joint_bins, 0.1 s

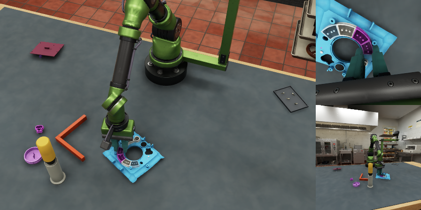R joints 4 33 3 105 -15 49 154, 419 -7 29, 0 0 -100, 23 -97 0, 19. Camera 990 333 993, -61 -23 -76, -35 94 0

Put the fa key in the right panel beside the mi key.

128 128 128 128 128 128 128 93
